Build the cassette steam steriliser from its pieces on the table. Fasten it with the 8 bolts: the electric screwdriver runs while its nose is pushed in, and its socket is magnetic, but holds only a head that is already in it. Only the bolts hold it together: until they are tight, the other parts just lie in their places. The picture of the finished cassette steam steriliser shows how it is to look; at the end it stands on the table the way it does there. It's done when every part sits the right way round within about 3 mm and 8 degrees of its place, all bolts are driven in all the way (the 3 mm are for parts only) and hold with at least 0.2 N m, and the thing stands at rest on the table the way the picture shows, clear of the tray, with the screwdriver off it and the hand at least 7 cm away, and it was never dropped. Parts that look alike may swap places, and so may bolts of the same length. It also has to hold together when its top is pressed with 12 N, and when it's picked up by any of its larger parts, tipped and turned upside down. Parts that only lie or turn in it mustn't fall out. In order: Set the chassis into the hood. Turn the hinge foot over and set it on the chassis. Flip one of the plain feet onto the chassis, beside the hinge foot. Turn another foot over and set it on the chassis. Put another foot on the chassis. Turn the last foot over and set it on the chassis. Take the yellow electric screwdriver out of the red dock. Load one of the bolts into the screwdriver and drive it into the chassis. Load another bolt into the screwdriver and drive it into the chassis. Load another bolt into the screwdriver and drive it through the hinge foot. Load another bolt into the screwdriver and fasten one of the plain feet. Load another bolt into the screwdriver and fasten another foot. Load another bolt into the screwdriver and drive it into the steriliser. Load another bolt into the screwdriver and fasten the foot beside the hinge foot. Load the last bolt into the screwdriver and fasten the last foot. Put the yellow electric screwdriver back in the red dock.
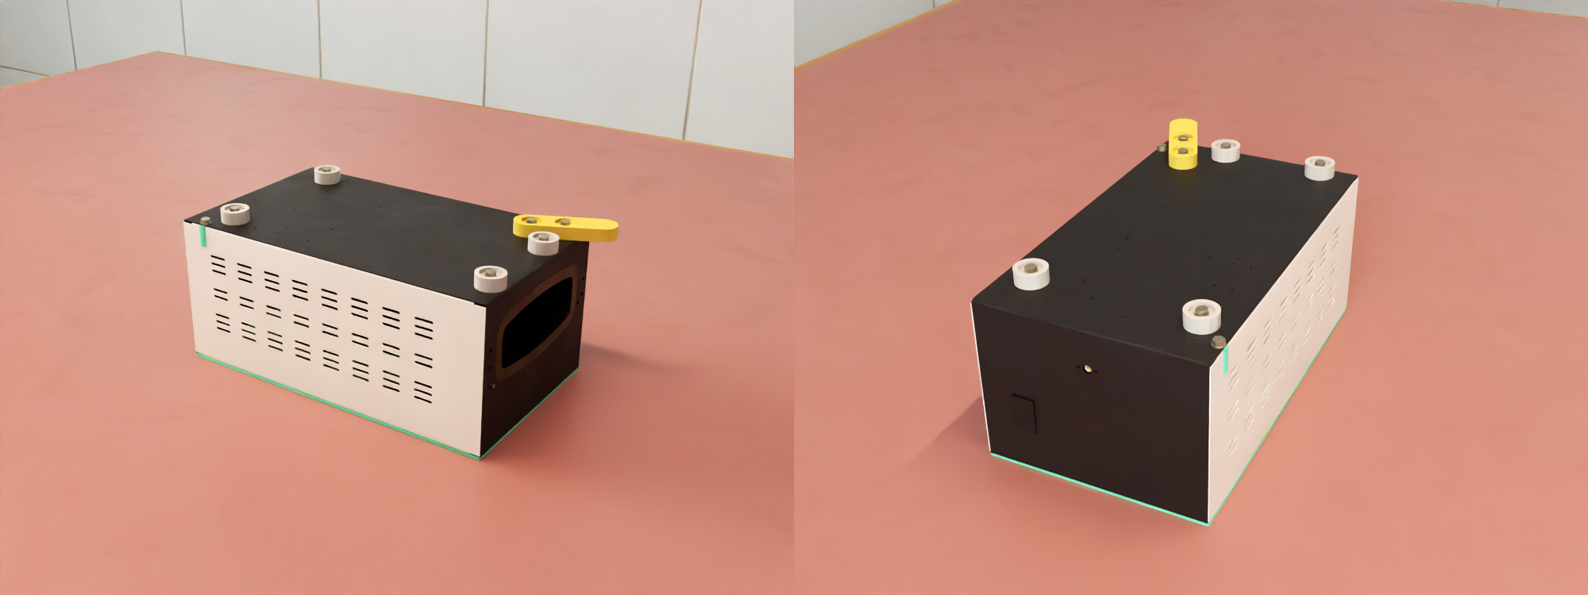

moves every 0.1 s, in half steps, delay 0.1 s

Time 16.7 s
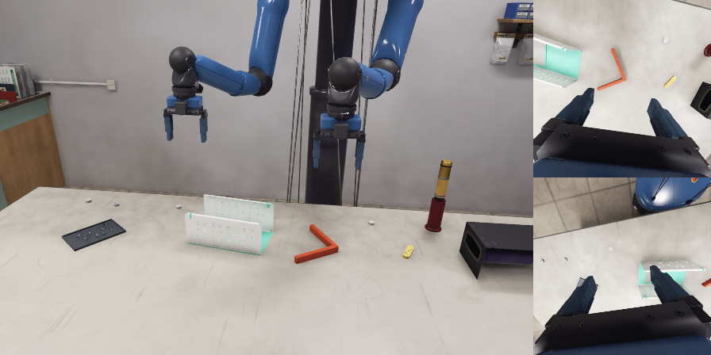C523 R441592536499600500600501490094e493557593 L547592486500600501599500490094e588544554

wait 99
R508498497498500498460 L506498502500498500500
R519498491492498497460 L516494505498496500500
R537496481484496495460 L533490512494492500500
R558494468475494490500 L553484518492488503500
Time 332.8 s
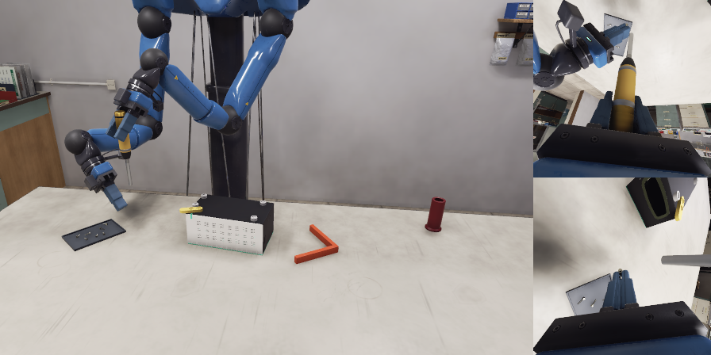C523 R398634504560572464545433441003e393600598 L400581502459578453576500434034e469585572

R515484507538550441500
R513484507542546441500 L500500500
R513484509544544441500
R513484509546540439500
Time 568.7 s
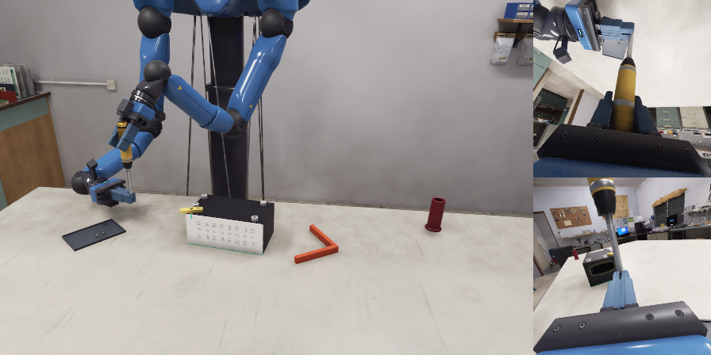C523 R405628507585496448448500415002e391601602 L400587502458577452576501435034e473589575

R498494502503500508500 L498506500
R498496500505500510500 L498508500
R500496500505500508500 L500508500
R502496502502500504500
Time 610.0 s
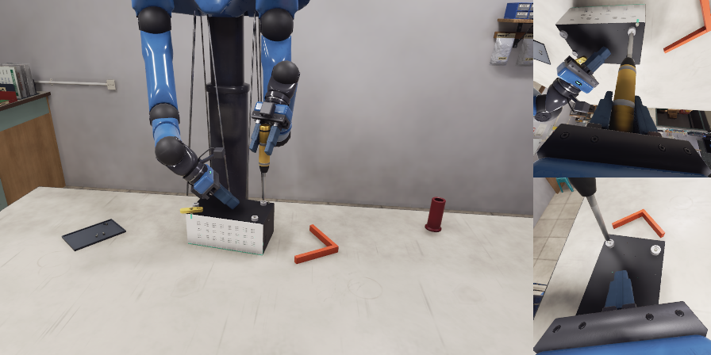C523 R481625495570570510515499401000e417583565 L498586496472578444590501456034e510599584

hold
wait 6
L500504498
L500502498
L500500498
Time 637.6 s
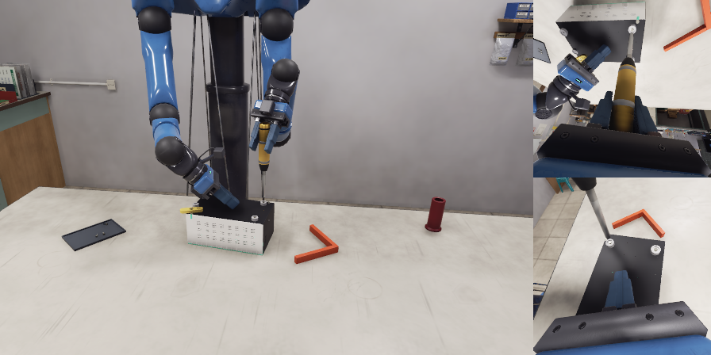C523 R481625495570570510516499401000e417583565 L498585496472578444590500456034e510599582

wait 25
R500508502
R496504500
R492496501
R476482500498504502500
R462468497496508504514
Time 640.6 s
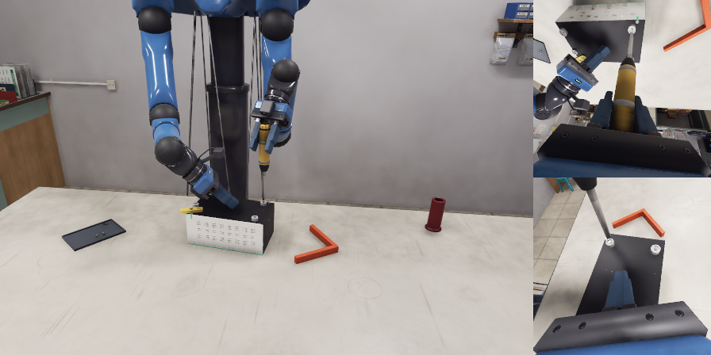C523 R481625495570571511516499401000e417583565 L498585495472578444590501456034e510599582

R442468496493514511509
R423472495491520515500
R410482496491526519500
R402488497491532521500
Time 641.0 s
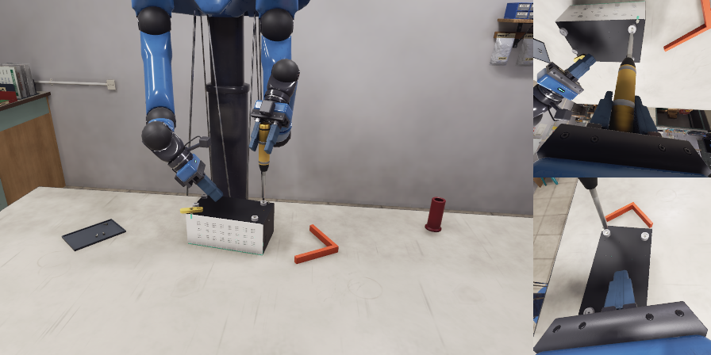C523 R468618494565576499505495400006e412588571 L498585495472578444590501456034e510599582

R395494495496536522500
R393498495500538522500 L500498502
R394500497502540522500
R394502501504542522500
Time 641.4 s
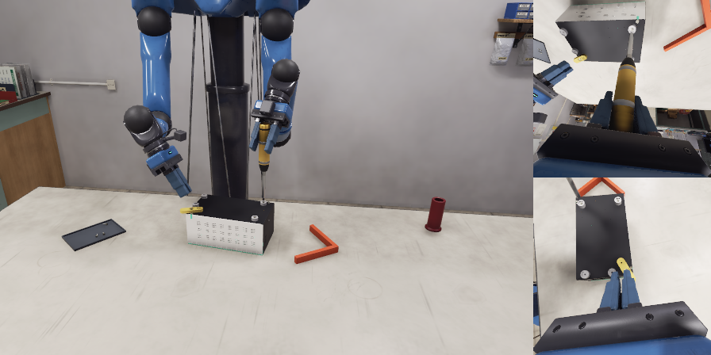C523 R445616493549585481479490403008e406593579 L498585495472578444590501456034e510599582

R394504503505544520500
R392506505507544520500
R394512505511544521500
R396522505517544521500
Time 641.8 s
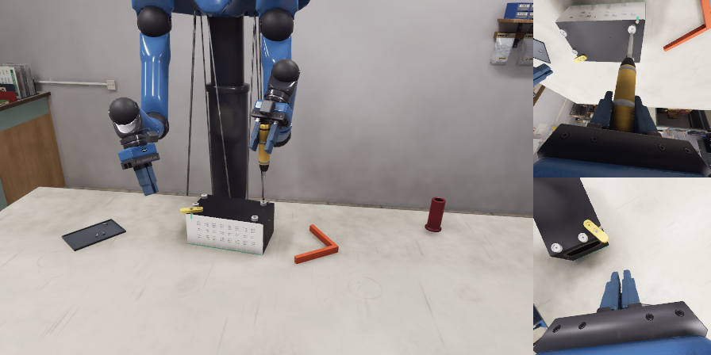C523 R421617493528591471450488414008e402595583 L498585495472578444590501456034e510599582

R404536507525542520500
R412552510531542520500
R419564512540540521500
R427568511544536523500
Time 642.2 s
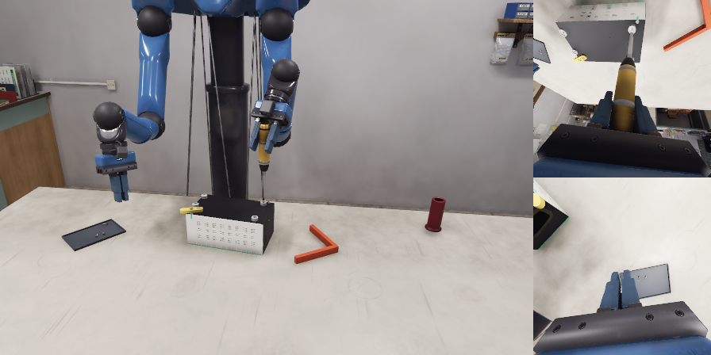C523 R400625495506598483426493433008e399594580 L498585496472578444590500456034e510599582

R441564510539530519500
R455558509531524514500
R472548508519514509500
R486540505508506505500
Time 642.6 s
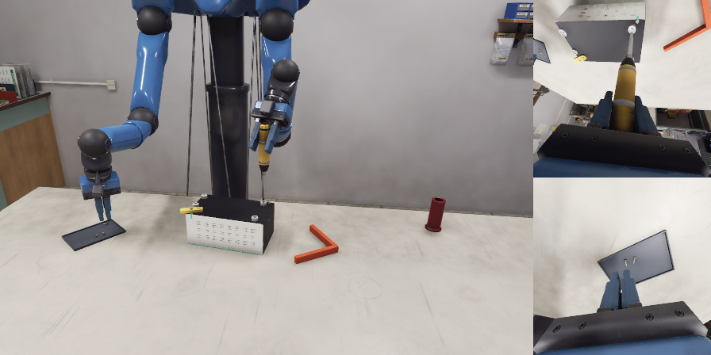C523 R386640497492599513413499451008e397587569 L498585495472578444590500456034e510599582

R496528502
R500516500
R500508500
R500504500500500500500
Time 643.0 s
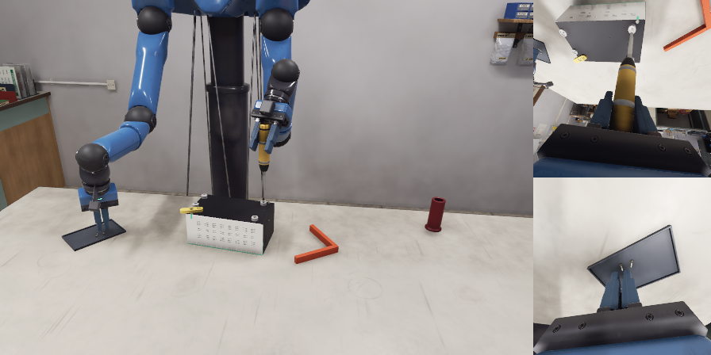C523 R384646498490598517412499453008e397586567 L498585495472578444590500456034e510599582

hold
hold
R500498502
hold
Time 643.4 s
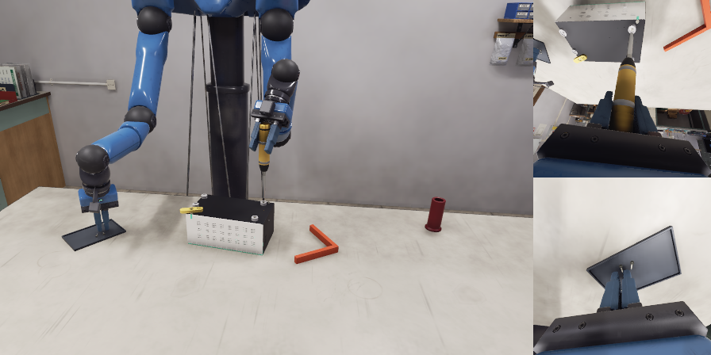C523 R384647498490598517412499453008e397586567 L498585495472578444590500456034e510599582

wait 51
R498500500
R496506500
R496510500
R498510502
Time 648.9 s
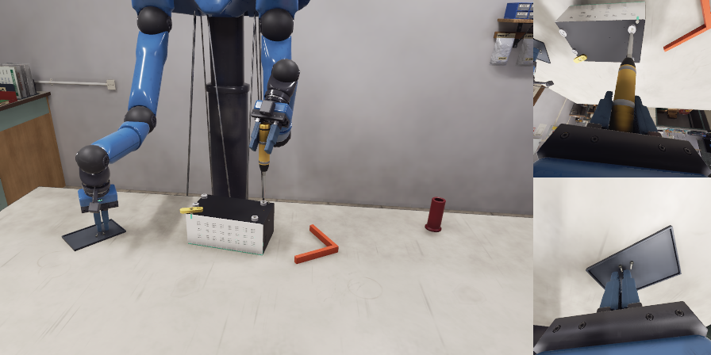C523 R384648498490598517412499453008e397586567 L498585495472578444590500456034e510599582

R498508500
hold
R500502502
R500504502
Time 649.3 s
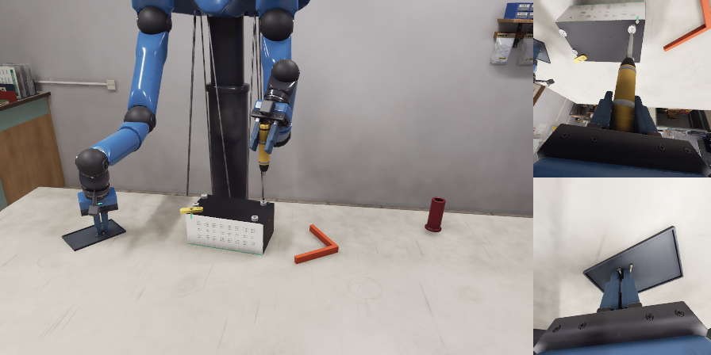C523 R384649498490598517412499453008e396586566 L498585495472578444590500456034e510599582

R500504502
R500504500
hold
R500500500
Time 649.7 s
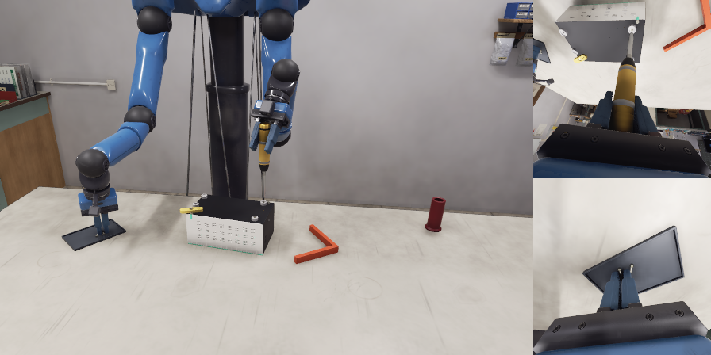C523 R384650498490598517412499453008e396586566 L498585496472578444590500456034e510599582

hold
hold
hold
hold
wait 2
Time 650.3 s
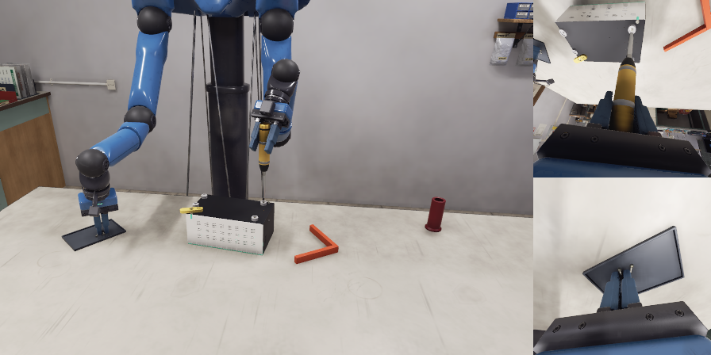C523 R384650498490598517412499453008e396586566 L498585495472578444590500456034e510599582

R500500502500500500497
hold
hold
hold
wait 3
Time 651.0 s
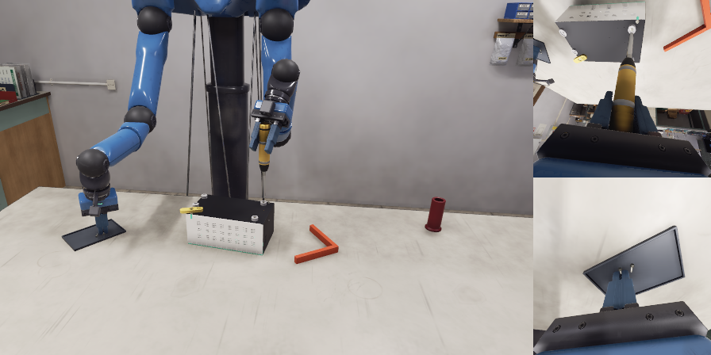C523 R384650498490598517412499453002e396586567 L498585495472578444590501456034e510599582

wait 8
R500498500 L500496502
R500490500 L498492502
R500478500 L492486501
R502466502496496496500 L476482502500502500500
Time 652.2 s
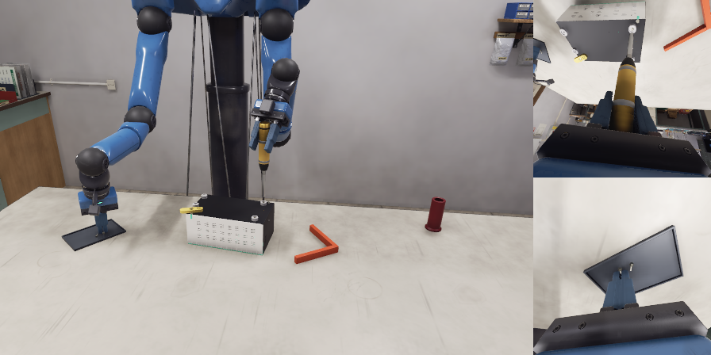C523 R384648498490598517412499453002e396586567 L498584496472578444590501456034e510599582

R506462502491492489500 L454480505500504500500
R512464503480488477500 L428484507500506500500
R521468507470480466500 L408488506500508500500
R529476512461472455500 L398492507500508500500
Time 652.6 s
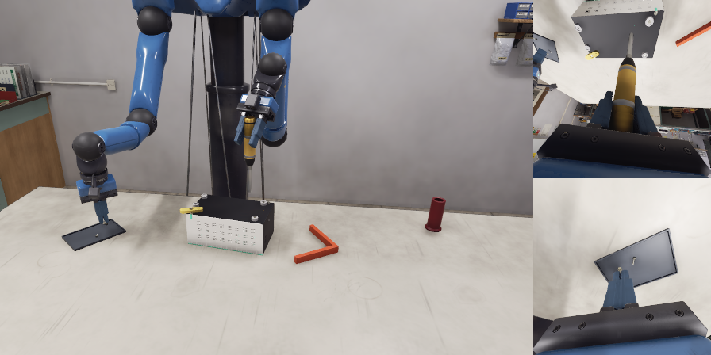C523 R386640498501600506416504446002e395589572 L485581496470578445588500453034e507598579

R537480513452468445500 L396492507500508500500
R541480515448468441500 L394492507500508500500
R541476517446470440500 L396490509500508500500
R540470521444474440500 L396492507500508502500
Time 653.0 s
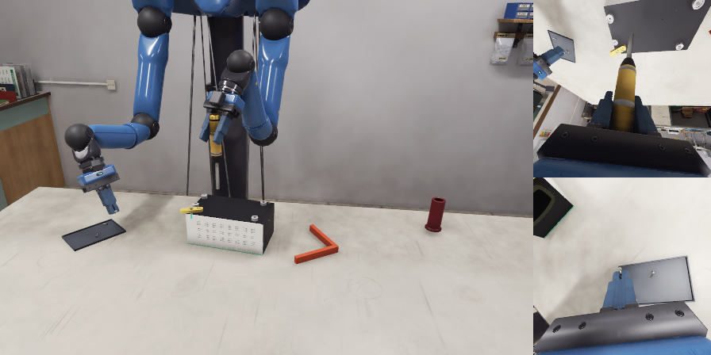C523 R394636502543587476435511425002e392597588 L462580497467578447585500448034e499596577

R538468523444482440500 L396492507500508502500
R534470522448490443500 L398490507500508500500
R527474518457496453500 L400492509500508500500
R519480513468500466500 L399492511500508500500
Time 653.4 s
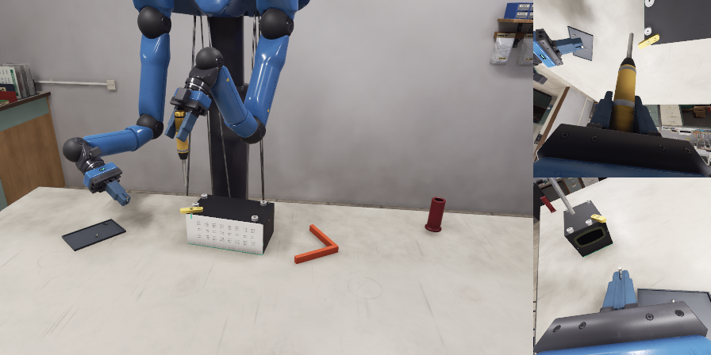C523 R401629506576547455448503415002e393601602 L439578499464578449582500443034e488593574

R513488507480500477500 L397492511500510500500
R504494504491500489500 L396492509500510502500
L398494509500508502500
L408496508500506500500
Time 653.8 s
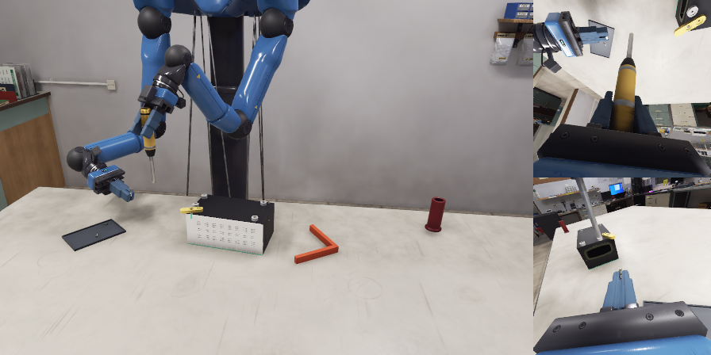C523 R403627508581530450448499415002e394601606 L415577501461578451578500438034e477589572

L422502507500506500500
R502500500 L446512508
L472518504498504500500
L490518501
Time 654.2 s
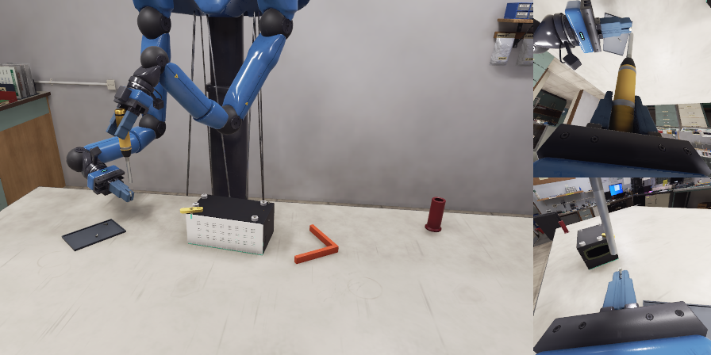C523 R403627508581530450448499415002e394601606 L400579502459578453576500435034e469585572

L500514500
hold
L502500500
hold
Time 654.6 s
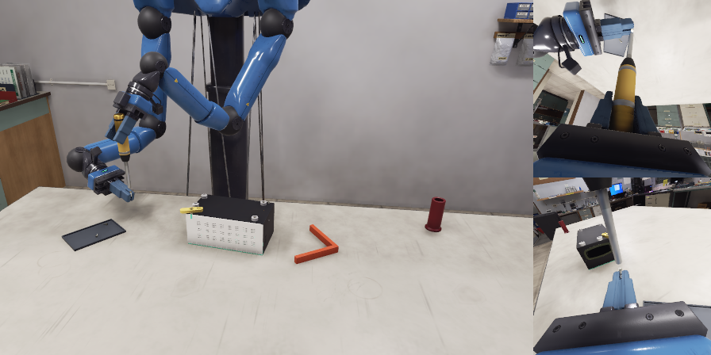C523 R404627508581530450448499415002e394601606 L399582502459578453575500434034e470586573

hold
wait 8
L502502502
L504512504
L504516502
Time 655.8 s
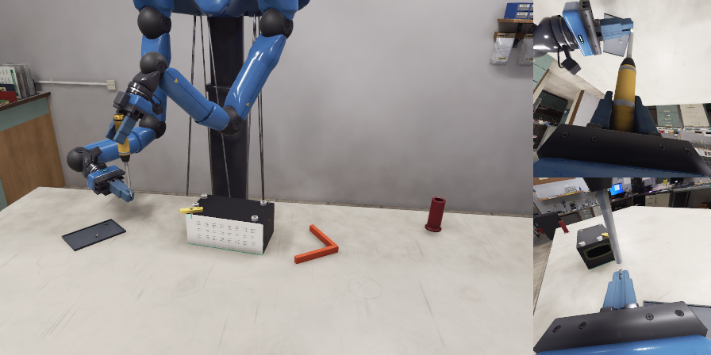C523 R404627508581530450448499415002e394601606 L399582502459578453575500434034e470586573

R500498502 L502512502
L500508502
L500506500
L500508500
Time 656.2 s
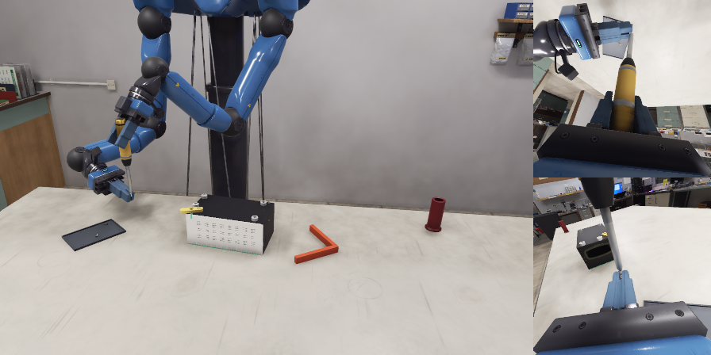C523 R404627508581531450448500415002e394601606 L400585502459578452575500434034e471587574

L502510500
R500494500496500496500
R502494498491500487496 L502506500
R502494498489500481500 L502506500
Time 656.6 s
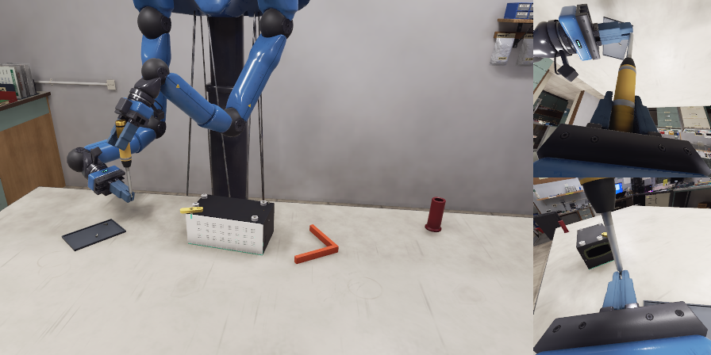C523 R404627508581530450448499415003e394601606 L400586502459578453575500434034e472588575

R502494500489500479500
R502494500487500479500
R502496500487500481506 L502506502
R500498500500500500500 L500498502500500500500
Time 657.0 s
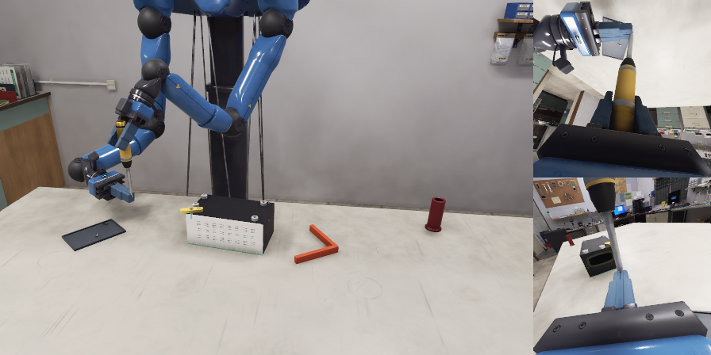C523 R404627507585513448448500415000e393601605 L400587502459578453575500434034e472588575

hold
hold
R502500502
hold
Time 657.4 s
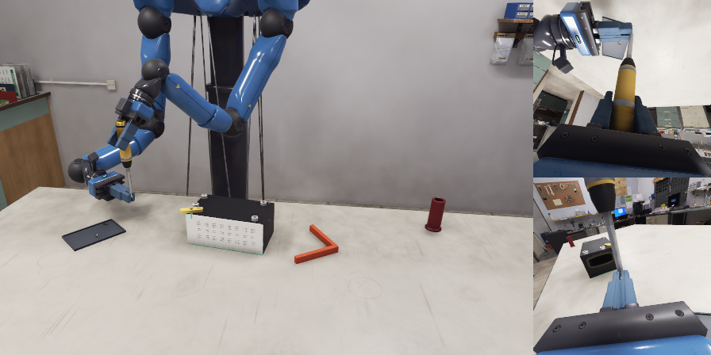C523 R404627507585513448448500415003e393601605 L400587502459578452575499434034e472588575

L500498500
hold
R502498500491500487500 L500500502
R504496500482498471500 L500502502
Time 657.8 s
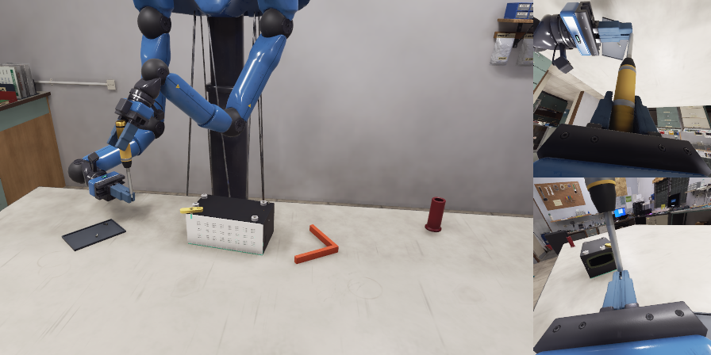C523 R404627507585511448448500415003e393601605 L400587502459578453575499434034e472588575

R504496498486500475500 L502504500
L504504498
R500496500498500498500 L502504502
R500496502
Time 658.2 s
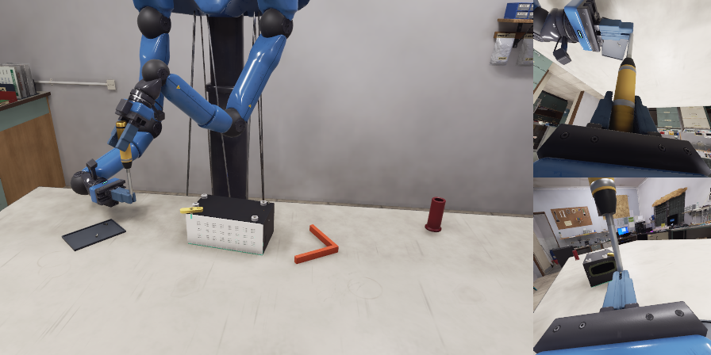C523 R405628507585496448448500415003e391600602 L400587502459578453575500434034e472588575

R500496502500500502500 L498502504
R498498502504500506500
R498498500505500508500 L498504500
R498496500505500510500 L498504498
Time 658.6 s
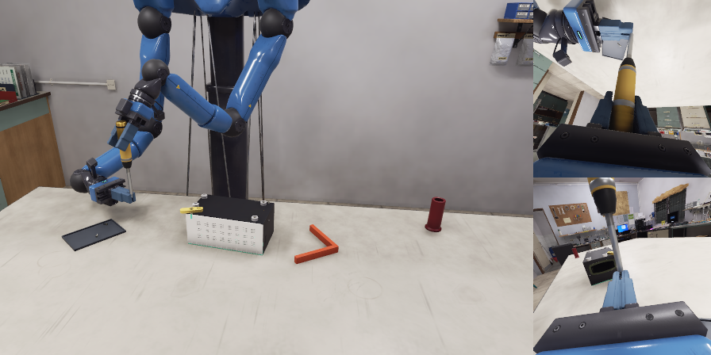C523 R405628507585499448448500415003e391601602 L400587502459578453575500434034e472588575

R500496500505500508500 L500502500
R502496500502500506500 L502502502
R502496500500500500500 L502500504
L502494502
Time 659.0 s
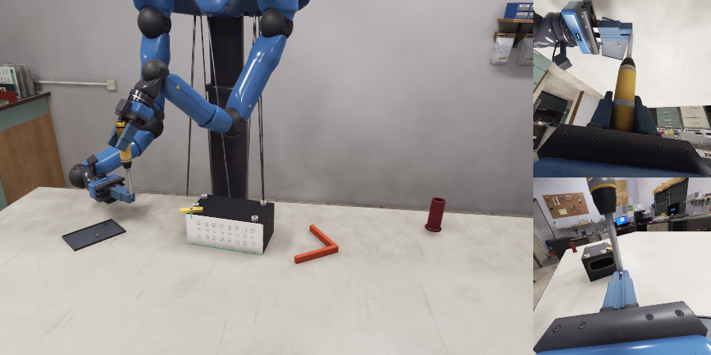C523 R405627507585506448448500415003e392601604 L400587502459578452575499434034e472588575

R502498500498500494500 L500494502
R502498500495500492500 L500494502
hold
hold
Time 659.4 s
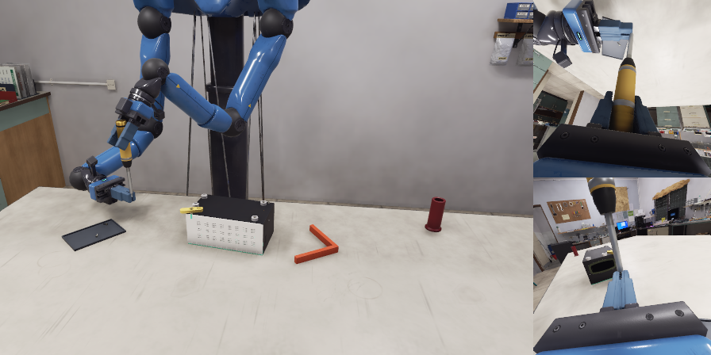C523 R405627507586501448448500414003e392601603 L400586502459578452575499434034e472588575

hold
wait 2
R500502500500500500505
hold
hold
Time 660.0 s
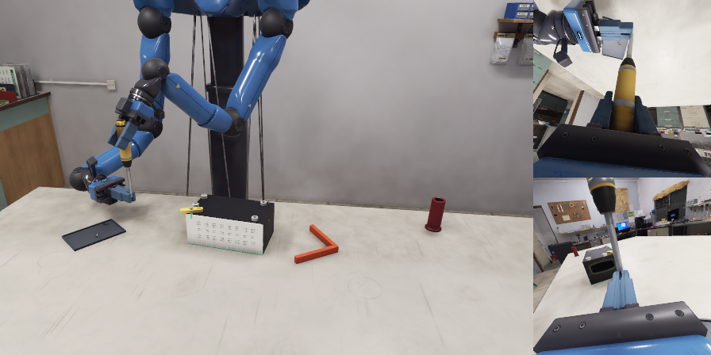C523 R405627507586500448448500414003e392601603 L400586502459578452575499434034e472588575

hold
hold
hold
hold
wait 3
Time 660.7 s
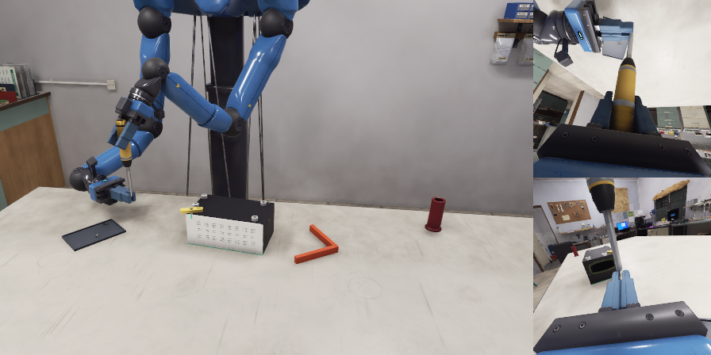C523 R405627507586501448448500414005e392601603 L400586502459578453575500434034e472588575

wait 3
L500496500
L500492500
L500486502
L502480502
L502478502
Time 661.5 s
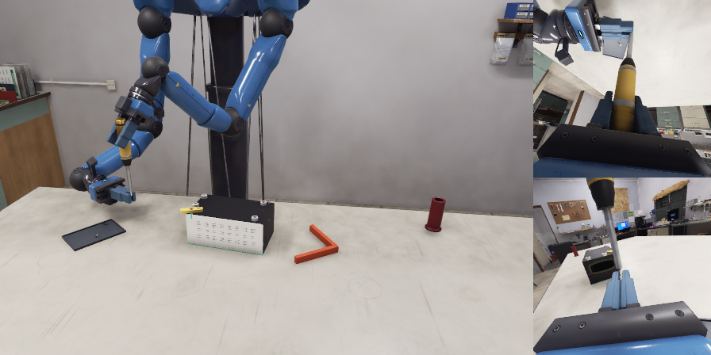C523 R405627507586501448448500414005e392601603 L400585502459578453575500434034e471587574

L500478500
L500480500
hold
hold
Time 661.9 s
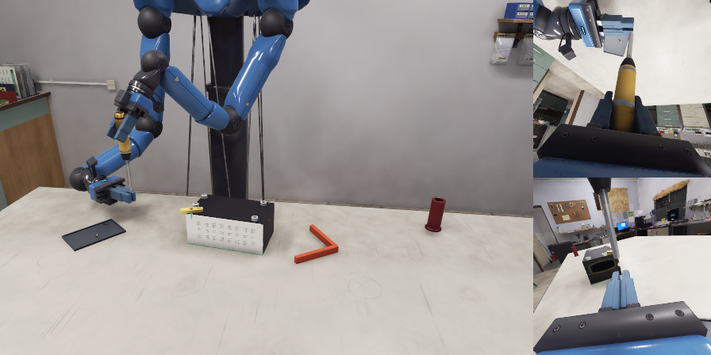C523 R405627507586501448448500414005e392601603 L400581502459578453575500434034e470586573

hold
hold
hold
hold
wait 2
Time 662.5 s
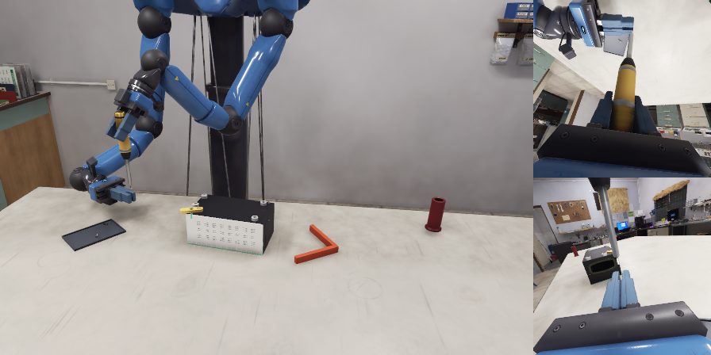C523 R405627507586501448448500414005e392601603 L400580502459578453575500434034e469586572

hold
hold
hold
hold
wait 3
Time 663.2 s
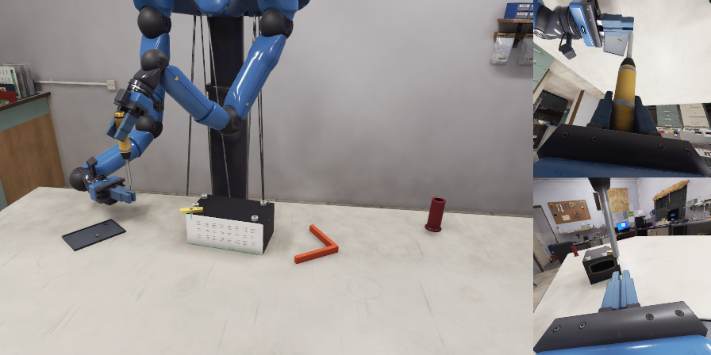C523 R405627507586501448448500414005e392601603 L400580502459578453575500434034e469586572

hold
hold
hold
hold
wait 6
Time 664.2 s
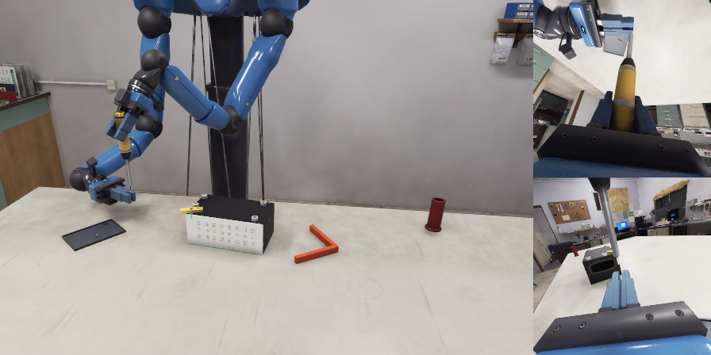C523 R405627507586501448448500414005e392601603 L400580502459578453575500434034e469586572

hold
hold
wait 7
L500496502
L502490500
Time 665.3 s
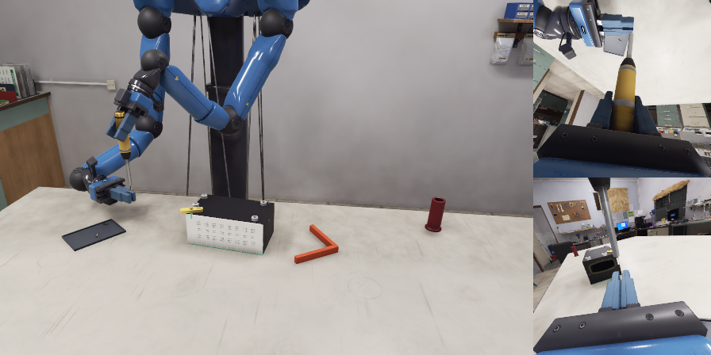C523 R405627507586501448448500414005e392601603 L400580502459578453575500434034e469586572

R502498502498500500497 L504484498
R508494501492498507500 L516480495500498500500
R516490503485494517500 L530480492500496500500
R526480502472490532500 L551488482500492500500
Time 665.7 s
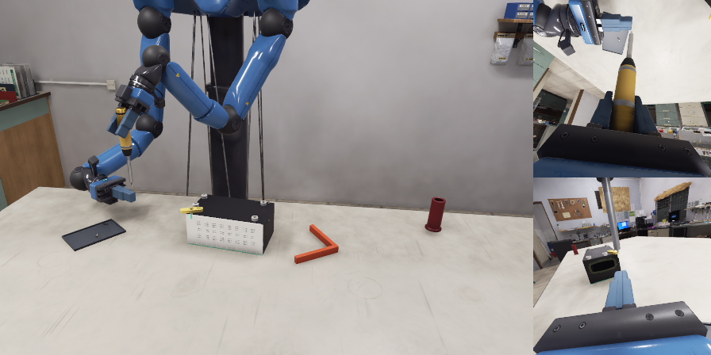C523 R406626507586502449449495414000e392601603 L402577501459578452576500435034e469585571

R536470502461486545500 L574496475500490500500
R546464501452482553500 L586502470500488500500
R550460501446480560500 L590504468500486500500
R552464498444480562500 L590508470500486500500
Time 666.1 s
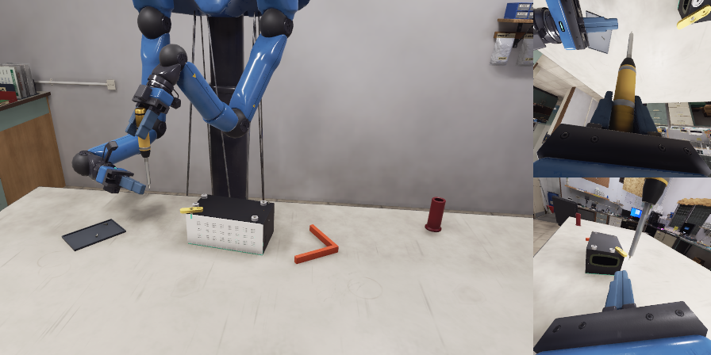C523 R415620507588519456470451418000e394601605 L419577495463578449581500441034e475587570

R554474496444480562500 L590508472498488500500
R558486494444480562500 L590508472498488500500
R562494494444480562500 L592508472500486498500
R564500494444480562500 L584510474500488498500
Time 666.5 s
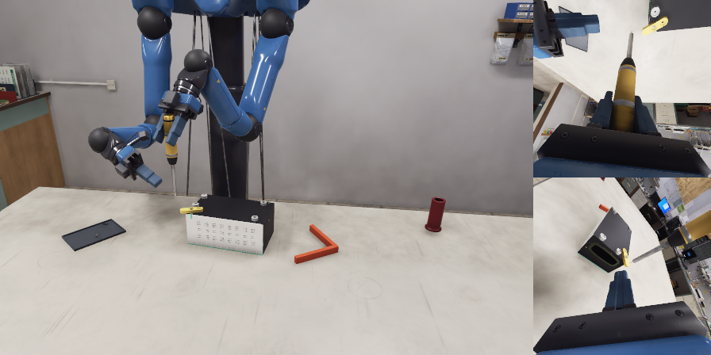C523 R427614506579542456515417447000e398602608 L439579489468577445586500449034e485590570

R566502491444480562500 L573512477500490500500
R566502491444480562500 L551514484500492500500
R566504491444480562500 L530516492500494500500
R566504491442480562500 L514514497
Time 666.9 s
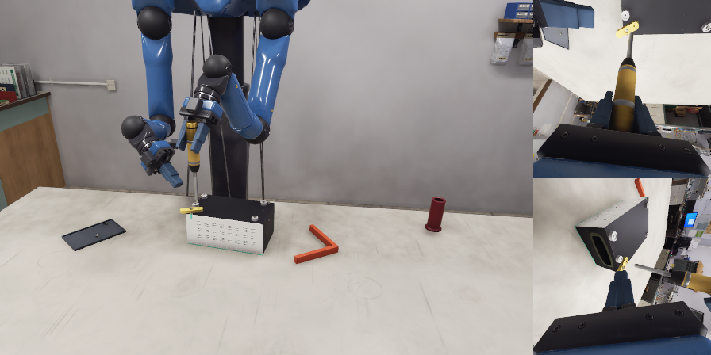C523 R442615504562556446562422490000e401602612 L453582484472577443590500456034e492592570

R564504492442480562500 L502508500
R564508492444480562500 L498504502
R562512492446482560500
R553516490454484553500 L500498500
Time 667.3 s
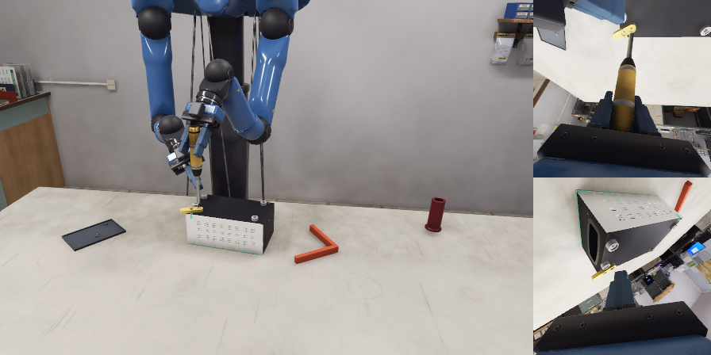C523 R457616502544554429589464528000e402603615 L454584484473577443590500456034e493593572

R545518487463486543500
R531520486476492526500
R519520487487496513500
R509516489
